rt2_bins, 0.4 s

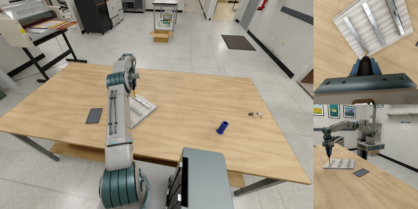R 262 -678 158, -1 1 -100, 84 54 0, 29. Base. Head -80 47. Camera -63 72 785, 12 -67 -73, -98 -17 0

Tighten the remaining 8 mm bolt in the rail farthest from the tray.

0 127 129 144 128 128 128 210 128 128 128 128 128
